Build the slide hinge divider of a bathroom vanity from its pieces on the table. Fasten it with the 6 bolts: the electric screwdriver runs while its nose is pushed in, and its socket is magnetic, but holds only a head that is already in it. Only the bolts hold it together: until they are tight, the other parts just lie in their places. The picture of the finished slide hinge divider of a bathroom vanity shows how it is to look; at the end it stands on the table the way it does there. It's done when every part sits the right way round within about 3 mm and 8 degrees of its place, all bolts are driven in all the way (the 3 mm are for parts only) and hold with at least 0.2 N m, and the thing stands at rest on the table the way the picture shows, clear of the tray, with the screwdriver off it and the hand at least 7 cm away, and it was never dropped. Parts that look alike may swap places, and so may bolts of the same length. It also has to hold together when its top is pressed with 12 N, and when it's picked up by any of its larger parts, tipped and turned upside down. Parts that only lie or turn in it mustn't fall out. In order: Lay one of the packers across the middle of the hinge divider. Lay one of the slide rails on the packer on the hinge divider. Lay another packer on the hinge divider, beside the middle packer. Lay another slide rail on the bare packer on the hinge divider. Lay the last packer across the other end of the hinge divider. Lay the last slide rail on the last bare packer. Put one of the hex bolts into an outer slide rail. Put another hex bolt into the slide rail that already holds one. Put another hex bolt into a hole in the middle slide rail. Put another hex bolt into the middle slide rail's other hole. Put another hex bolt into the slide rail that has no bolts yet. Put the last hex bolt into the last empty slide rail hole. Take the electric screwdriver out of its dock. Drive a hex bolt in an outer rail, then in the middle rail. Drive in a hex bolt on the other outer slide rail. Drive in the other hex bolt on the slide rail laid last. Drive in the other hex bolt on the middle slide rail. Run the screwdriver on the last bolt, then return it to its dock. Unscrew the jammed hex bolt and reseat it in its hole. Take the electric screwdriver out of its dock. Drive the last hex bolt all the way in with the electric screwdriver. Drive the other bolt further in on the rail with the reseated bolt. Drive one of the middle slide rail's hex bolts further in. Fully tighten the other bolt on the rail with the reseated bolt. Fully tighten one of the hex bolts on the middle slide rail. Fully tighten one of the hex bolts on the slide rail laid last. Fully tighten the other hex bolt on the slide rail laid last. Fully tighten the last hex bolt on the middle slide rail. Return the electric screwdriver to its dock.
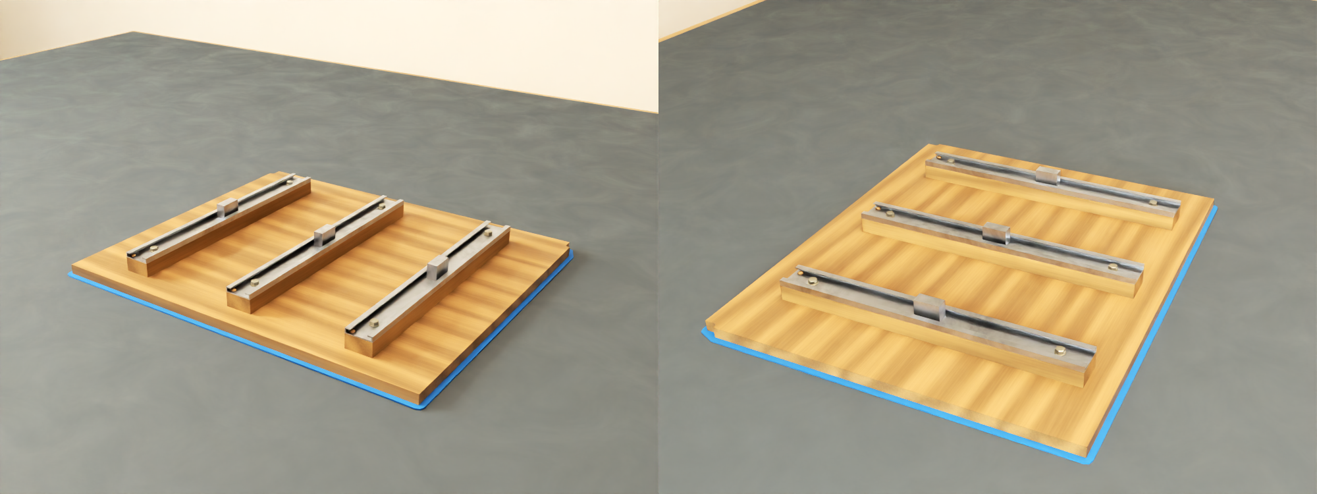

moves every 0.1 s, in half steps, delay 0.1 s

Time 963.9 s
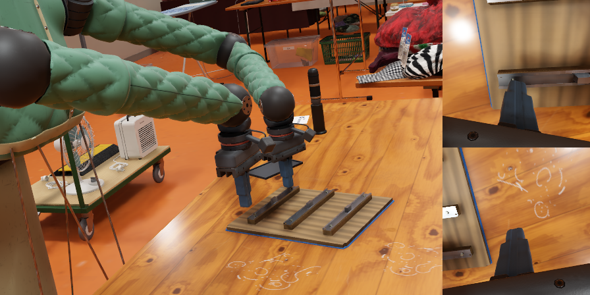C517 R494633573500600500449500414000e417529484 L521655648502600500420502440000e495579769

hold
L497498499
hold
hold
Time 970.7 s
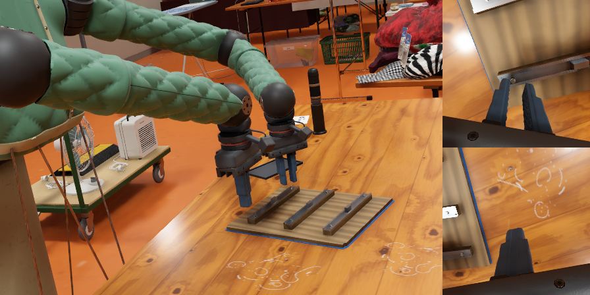C517 R494633573500600500449500414000e417529484 L521652648502600499410501457018e496577770

hold
hold
hold
hold
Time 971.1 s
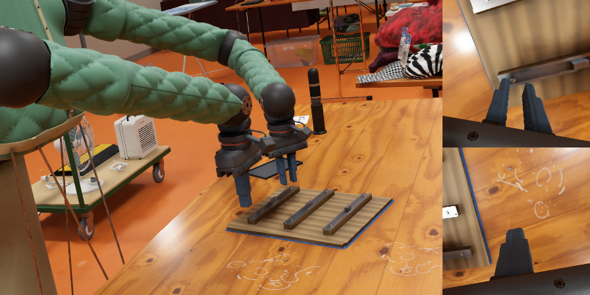C517 R494633573500600500449500414000e417529484 L521652648502600499410501457018e496577770

hold
hold
hold
hold
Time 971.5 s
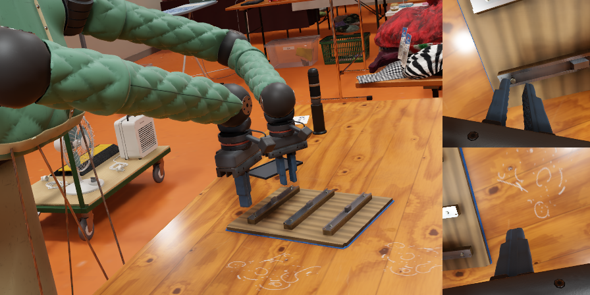C517 R494633573500600500449500414000e417529484 L521652648502600499410501457018e496577770

hold
hold
hold
hold
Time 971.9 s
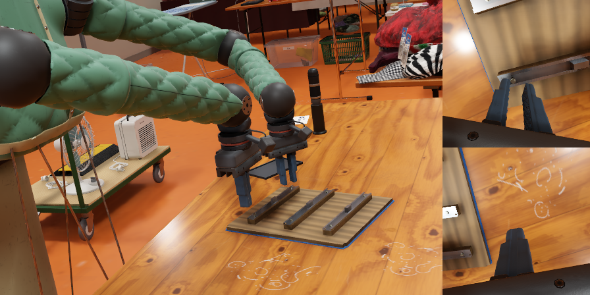C517 R494633573500600500449500414000e417529484 L521652648502600499410501457018e496577770

hold
hold
hold
hold
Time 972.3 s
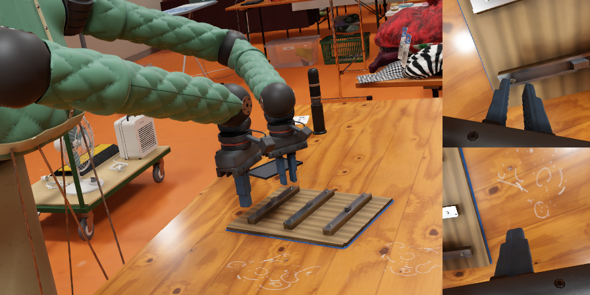C517 R494633573500600500449500414000e417529484 L521652648502600499410501457018e496577770

hold
hold
hold
hold
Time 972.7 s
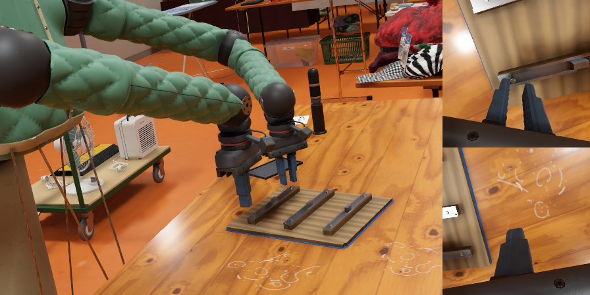C517 R494633573500600500449500414000e417529484 L521652648502600499410501457018e496577770

hold
hold
hold
hold
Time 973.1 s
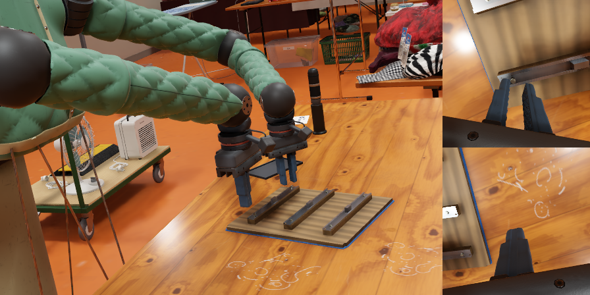C517 R494633573500600500449500414000e417529484 L521652648502600499410501457018e496577770

hold
hold
hold
hold
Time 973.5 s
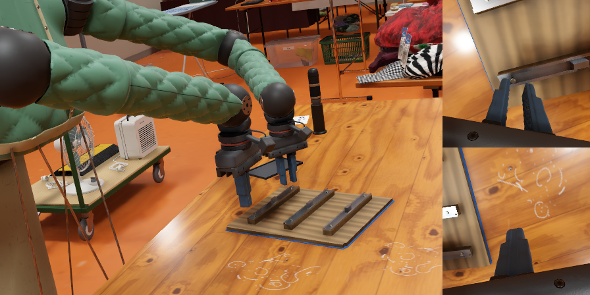C517 R494633573500600500449500414000e417529484 L521652648502600499410501457018e496577770

hold
hold
hold
hold
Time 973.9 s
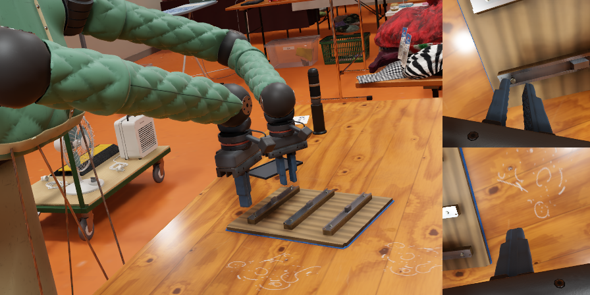C517 R494633573500600500449500414000e417529484 L521652648502600499410501457018e496577770

L500498500
L504502500
L506504499
L504504498
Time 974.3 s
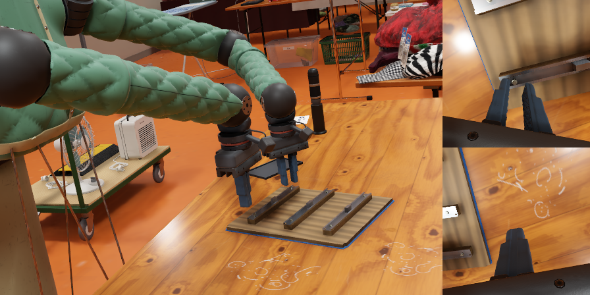C517 R494633573500600500449500414000e417529484 L522653648502600499410501457018e496577769

L499504498
L497504499
L497504499
hold
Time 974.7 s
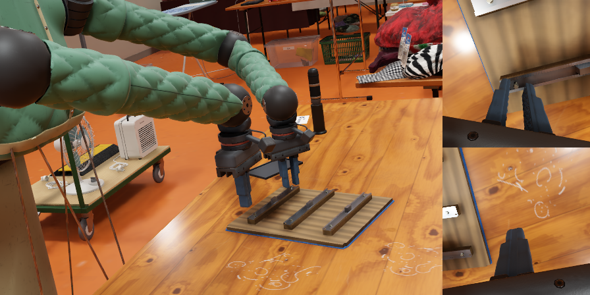C517 R494633573500600500449500414000e417529484 L523655648502600499410501457018e496577769

L497500499
hold
hold
hold
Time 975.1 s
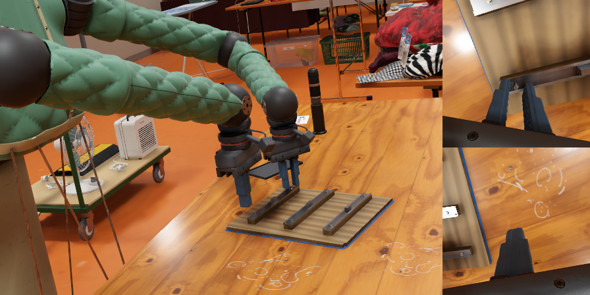C517 R494633573500600500449500414000e417529484 L523655648502600499410501457018e496578769

hold
hold
hold
hold
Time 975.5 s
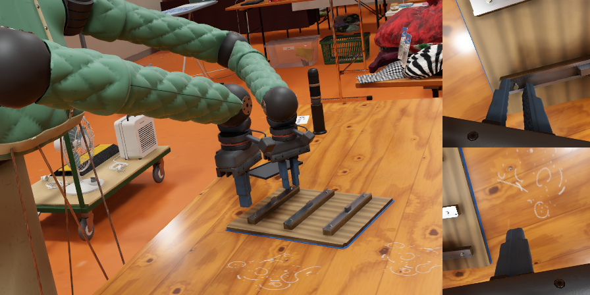C517 R494633573500600500449500414000e417529484 L523655648502600499410501457018e496578769

hold
hold
hold
hold
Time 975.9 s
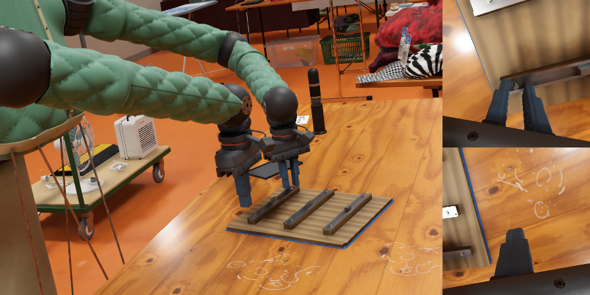C517 R494633573500600500449500414000e417529484 L523655648502600499410501457018e496578769

hold
hold
hold
hold
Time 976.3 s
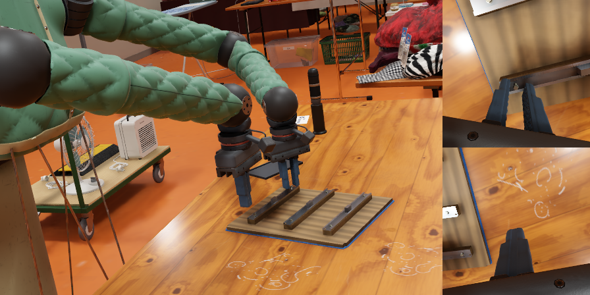C517 R494633573500600500449500414000e417529484 L523655648502600499410501457018e496578769

hold
hold
hold
hold
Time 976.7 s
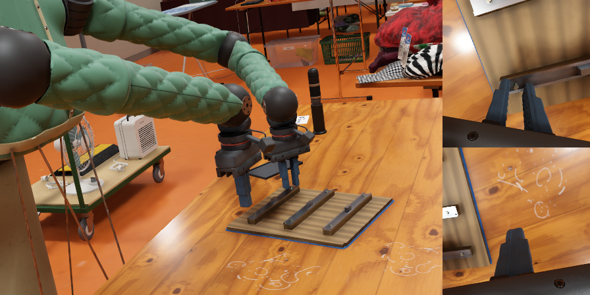C517 R494633573500600500449500414000e417529484 L523655648502600499410501457018e496578769

hold
hold
hold
hold
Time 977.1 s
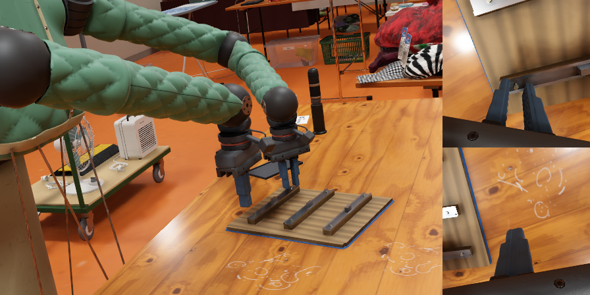C517 R494633573500600500449500414000e417529484 L523655648502600499410501457018e496578769

hold
hold
hold
hold
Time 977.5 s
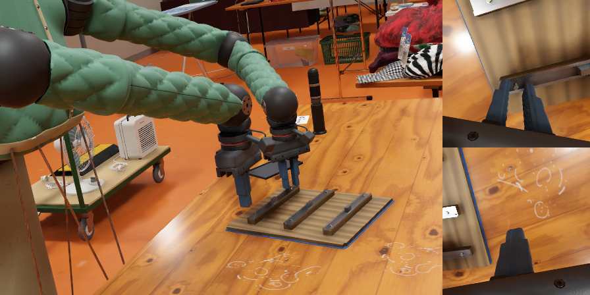C517 R494633573500600500449500414000e417529484 L523655648502600499410501457018e496578769

hold
hold
hold
hold
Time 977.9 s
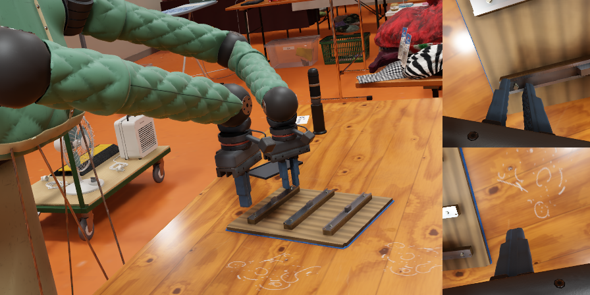C517 R494633573500600500449500414000e417529484 L523655648502600499410501457018e496578769

hold
hold
hold
hold
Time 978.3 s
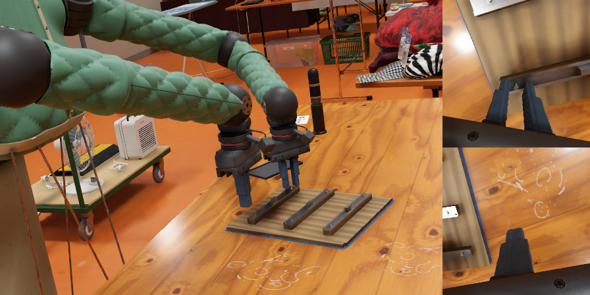C517 R494633573500600500449500414000e417529484 L523655648502600499410501457018e496578769

hold
hold
hold
hold
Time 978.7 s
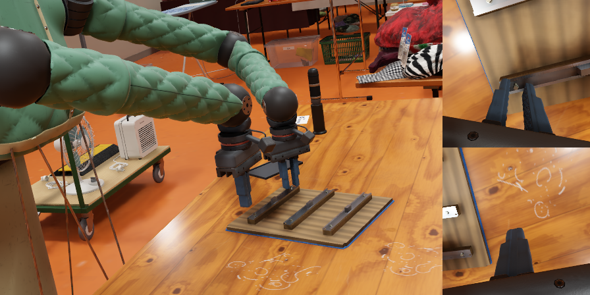C517 R494633573500600500449500414000e417529484 L523655648502600499410501457018e496578769

hold
hold
hold
hold
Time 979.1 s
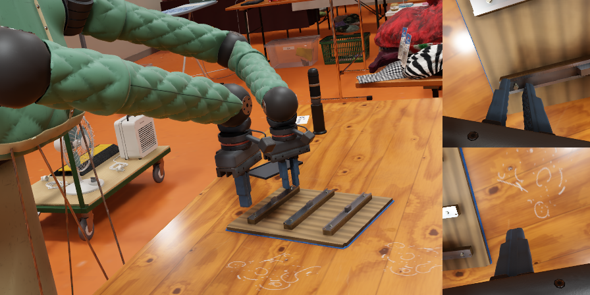C517 R494633573500600500449500414000e417529484 L523655648502600499410501457018e496578769

hold
hold
hold
hold
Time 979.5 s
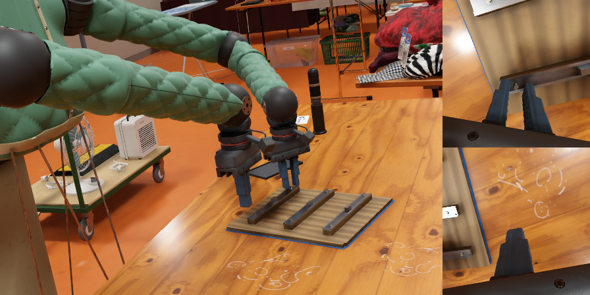C517 R494633573500600500449500414000e417529484 L523655648502600499410501457018e496578769

hold
hold
hold
hold
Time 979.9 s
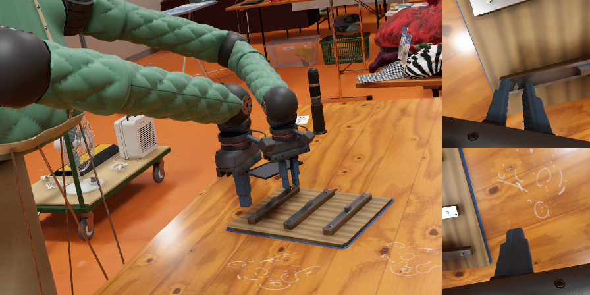C517 R494633573500600500449500414000e417529484 L523655648502600499410501457018e496578769

hold
hold
hold
hold
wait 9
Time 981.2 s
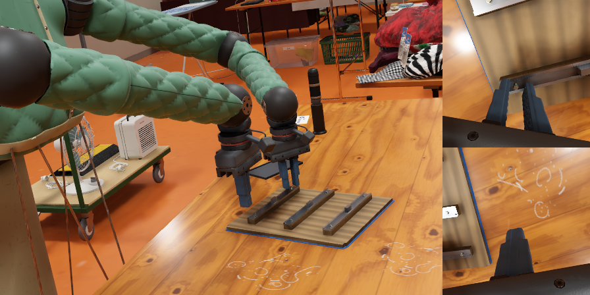C517 R494633573500600500449500414000e417529484 L523655648502600499410501457018e496578769

hold
hold
hold
hold
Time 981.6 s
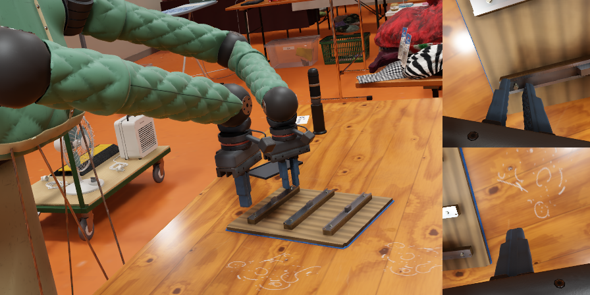C517 R494633573500600500449500414000e417529484 L523655648502600499410501457018e496578769

hold
hold
hold
hold
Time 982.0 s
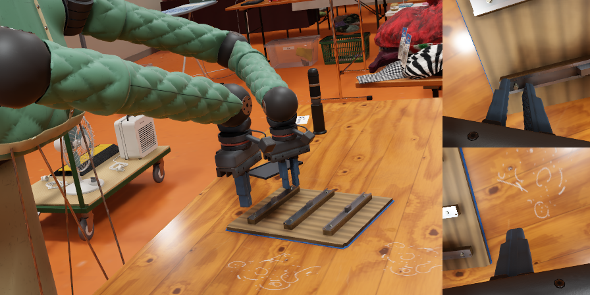C517 R494633573500600500449500414000e417529484 L523655648502600499410501457018e496578769

hold
hold
hold
hold
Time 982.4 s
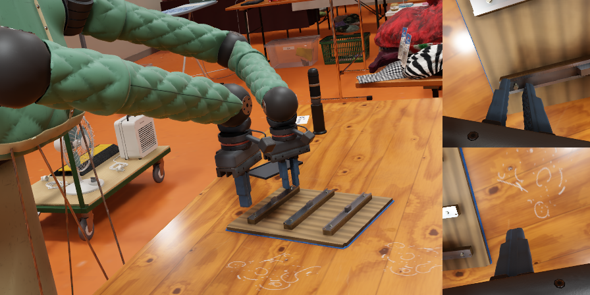C517 R494633573500600500449500414000e417529484 L523655648502600499410501457018e496578769

hold
hold
hold
hold
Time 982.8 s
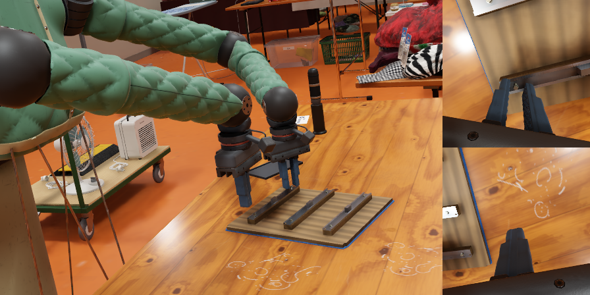C517 R494633573500600500449500414000e417529484 L523655648502600499410501457018e496578769

hold
hold
hold
hold
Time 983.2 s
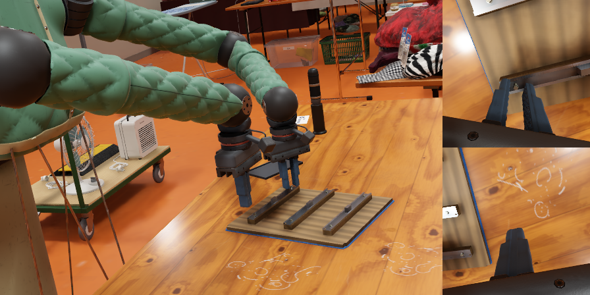C517 R494633573500600500449500414000e417529484 L523655648502600499410501457018e496578769

hold
hold
hold
hold
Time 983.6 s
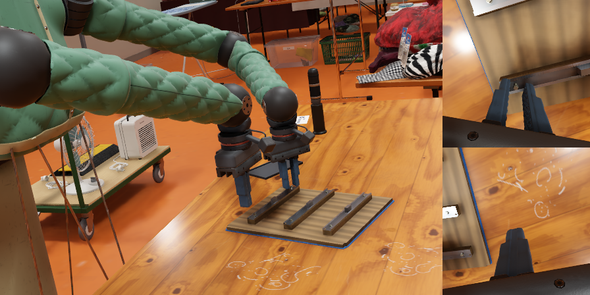C517 R494633573500600500449500414000e417529484 L523655648502600499410501457018e496578769

hold
hold
hold
hold
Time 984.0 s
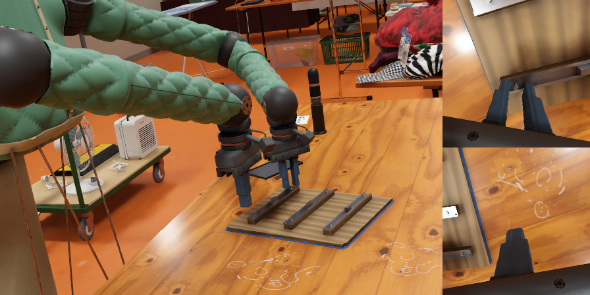C517 R494633573500600500449500414000e417529484 L523655648502600499410501457018e496578769

hold
hold
hold
hold
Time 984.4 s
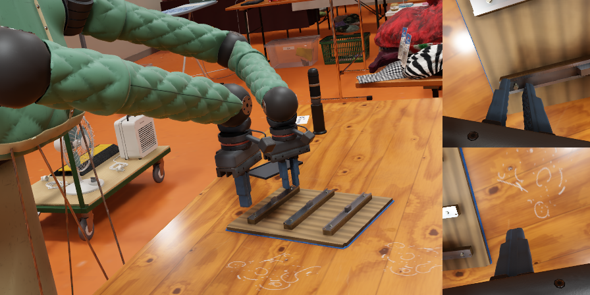C517 R494633573500600500449500414000e417529484 L523655648502600499410501457018e496578769

hold
hold
L497496499499502498482
hold
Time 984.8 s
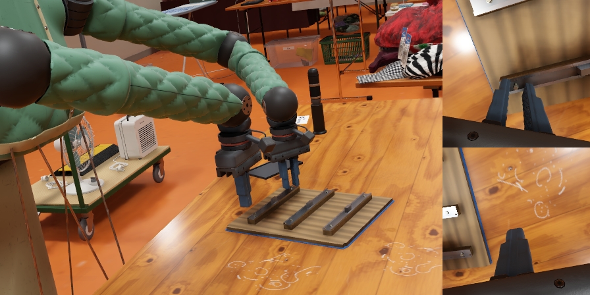C517 R494633573500600500449500414000e417529484 L523655648502600499410502457018e496578769

hold
hold
hold
hold
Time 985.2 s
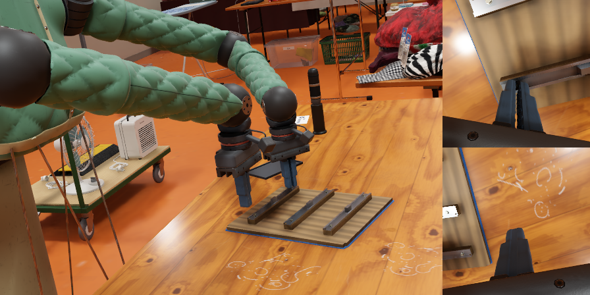C517 R494633573500600500449500414000e417529484 L523655648503600499409502458004e495578769

L499496498
hold
hold
hold
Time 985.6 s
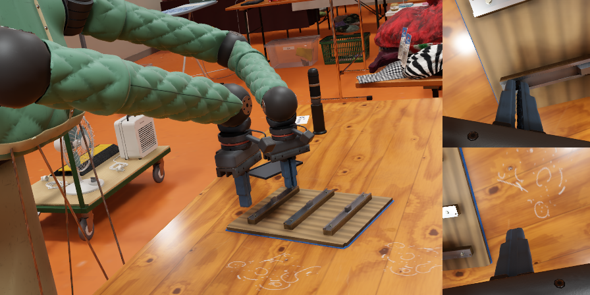C517 R494633573500600500449500414000e417529484 L523655648502600499409502458004e495578769

hold
hold
hold
hold
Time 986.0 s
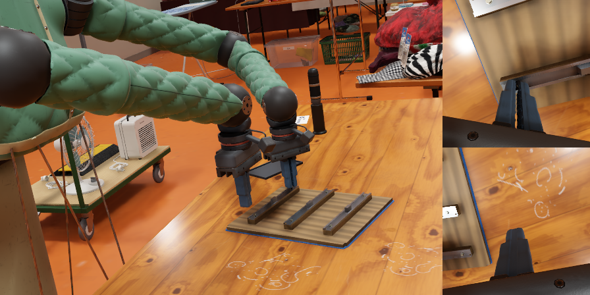C517 R494633573500600500449500414000e417529484 L523655648502600499409502458005e495578769

hold
hold
hold
L497498499
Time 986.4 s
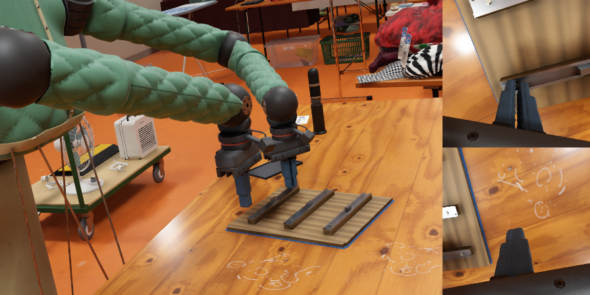C517 R494633573500600500449500414000e417529484 L523655648502600499409502458005e496578769

hold
hold
hold
hold
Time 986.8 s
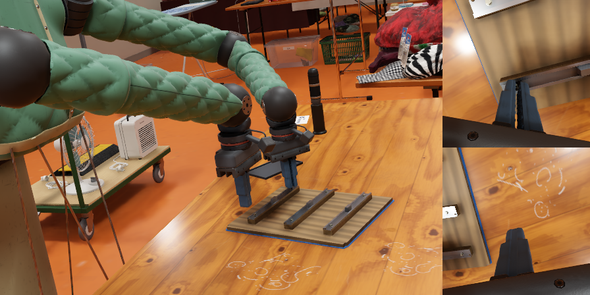C517 R494633573500600500449500414000e417529484 L523655648503600499409502458005e495578769

hold
hold
hold
hold
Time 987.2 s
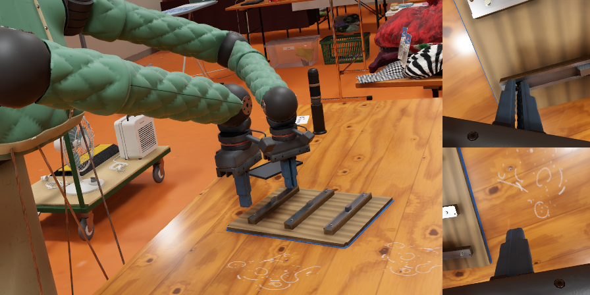C517 R495633573500600500449500414000e417529484 L523655648502600498409501458005e495578769

hold
hold
hold
L497496499502500499500
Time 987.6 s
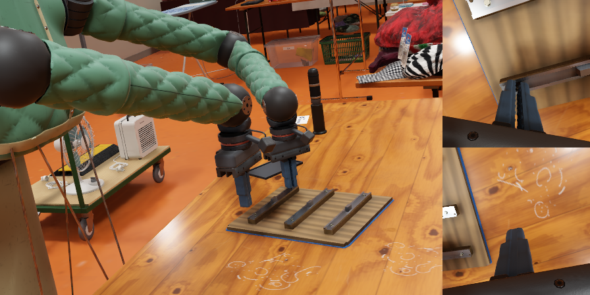C517 R494633573500600500449500414000e417529484 L523655648502600499409501458005e495578769

hold
hold
hold
hold
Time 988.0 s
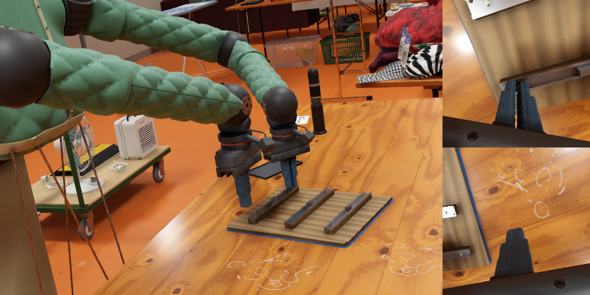C517 R494633573500600500449500414000e417529484 L523655648502600499409502458005e496578769

hold
L499496498500490500500
L499496498500482500500
L497496499501476497500
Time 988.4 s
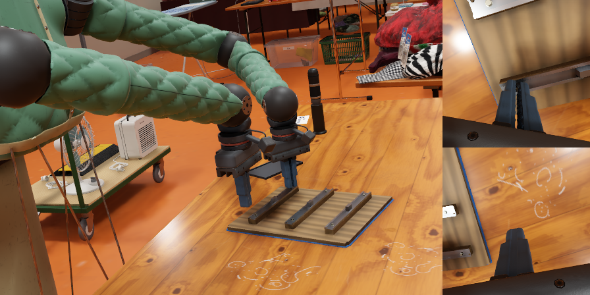C517 R494633573500600500449500414000e417529484 L523655648501600499412501453005e495578769

L497496499501476497500
L496496497500476500500
L499496498500476500500
L499496498502476499500e503506489
